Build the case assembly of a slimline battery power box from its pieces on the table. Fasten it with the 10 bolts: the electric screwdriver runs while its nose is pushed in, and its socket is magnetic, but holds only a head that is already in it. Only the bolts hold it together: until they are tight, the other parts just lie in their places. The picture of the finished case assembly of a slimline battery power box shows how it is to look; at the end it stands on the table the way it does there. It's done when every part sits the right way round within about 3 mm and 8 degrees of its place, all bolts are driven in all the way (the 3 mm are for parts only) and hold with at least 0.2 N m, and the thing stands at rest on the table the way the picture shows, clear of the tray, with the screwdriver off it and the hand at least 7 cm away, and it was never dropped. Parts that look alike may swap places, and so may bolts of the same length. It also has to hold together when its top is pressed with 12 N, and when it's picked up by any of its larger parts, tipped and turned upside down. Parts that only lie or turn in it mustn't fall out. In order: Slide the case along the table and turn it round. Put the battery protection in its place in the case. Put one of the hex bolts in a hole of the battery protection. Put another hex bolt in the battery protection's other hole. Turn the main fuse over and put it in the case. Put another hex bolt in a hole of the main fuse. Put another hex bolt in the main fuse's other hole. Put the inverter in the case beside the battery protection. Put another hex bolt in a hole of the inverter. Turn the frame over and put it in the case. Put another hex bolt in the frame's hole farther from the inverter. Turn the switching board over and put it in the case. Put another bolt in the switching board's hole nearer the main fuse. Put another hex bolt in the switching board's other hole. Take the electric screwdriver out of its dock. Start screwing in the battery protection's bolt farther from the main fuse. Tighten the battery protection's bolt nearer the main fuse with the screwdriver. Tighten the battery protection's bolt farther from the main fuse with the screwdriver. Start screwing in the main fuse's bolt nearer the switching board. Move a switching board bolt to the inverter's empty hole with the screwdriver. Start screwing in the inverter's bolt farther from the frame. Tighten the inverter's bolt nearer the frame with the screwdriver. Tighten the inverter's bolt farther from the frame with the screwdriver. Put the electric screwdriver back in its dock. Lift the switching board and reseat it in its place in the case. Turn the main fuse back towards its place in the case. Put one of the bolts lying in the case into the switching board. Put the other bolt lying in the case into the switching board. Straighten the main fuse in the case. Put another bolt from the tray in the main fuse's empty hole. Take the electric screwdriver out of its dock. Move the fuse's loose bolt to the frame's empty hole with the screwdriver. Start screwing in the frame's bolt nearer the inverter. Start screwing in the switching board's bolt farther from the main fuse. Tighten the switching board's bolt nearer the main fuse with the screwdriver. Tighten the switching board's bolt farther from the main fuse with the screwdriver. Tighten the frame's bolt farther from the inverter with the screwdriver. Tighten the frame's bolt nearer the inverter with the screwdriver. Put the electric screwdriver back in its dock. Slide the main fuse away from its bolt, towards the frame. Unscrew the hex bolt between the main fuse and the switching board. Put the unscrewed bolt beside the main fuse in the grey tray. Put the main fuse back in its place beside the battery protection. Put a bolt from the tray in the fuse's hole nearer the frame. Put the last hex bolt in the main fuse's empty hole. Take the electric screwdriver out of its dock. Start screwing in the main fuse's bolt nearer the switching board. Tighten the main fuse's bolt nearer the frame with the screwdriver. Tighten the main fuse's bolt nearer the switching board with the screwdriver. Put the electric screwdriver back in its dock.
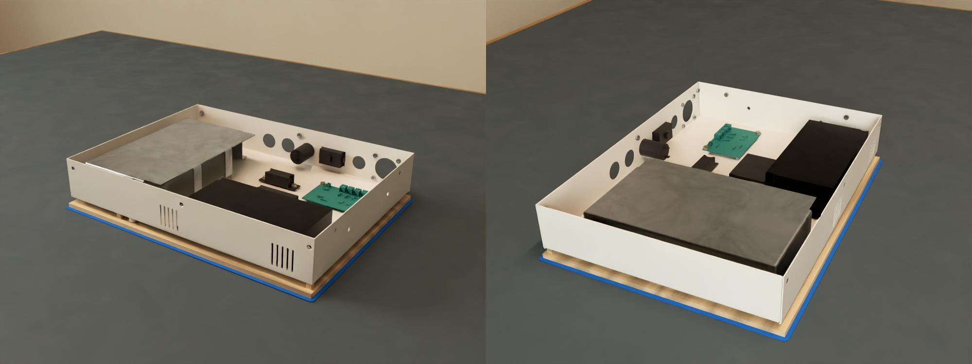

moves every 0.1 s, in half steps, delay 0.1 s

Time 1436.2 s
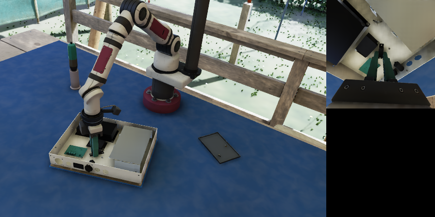C536 R460690438501600500545500411012

hold
hold
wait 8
R502498501502500497500
R502498501502500494500
R500500500502500494500
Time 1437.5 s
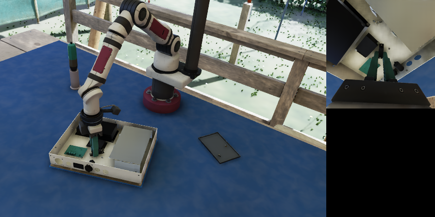C536 R460690438502600501545500411012

R500500500505500494500
R500498500505500494500
R500498500501502496500
R501500498500506497500
R500500497500510500500
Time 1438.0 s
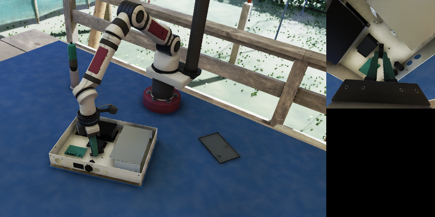C536 R460689438507600503544500410012

R500500500500510500500
R500500500500510500500
R498500499500510500500
R500500497500510500500
R501500498500510500500
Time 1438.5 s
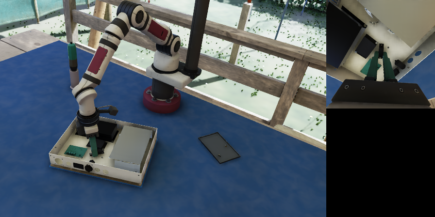C536 R460689438508600503535500406012

R501500498500510500500
R500500500500510500500
R500500500500508500500
R501500498500510500500
R501500498500510500500
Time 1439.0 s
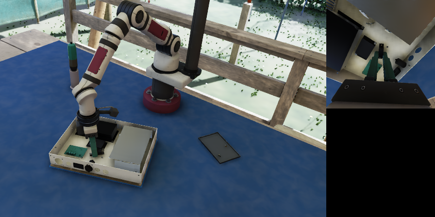C536 R460689438508600502527500404012

R501500498500510500500
R501500498500510500500
R501500498500510500500
R500500500500510500500
R500500500500510500500
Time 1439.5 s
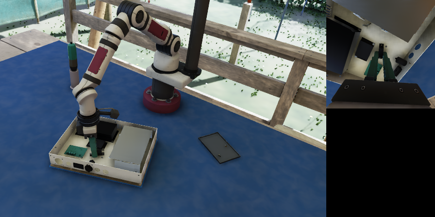C536 R460689437508600501517500401012

R501500498500510500500
R501500498500508500500
R500500500498508499500
R500500500498510499500
R500500500500510500500
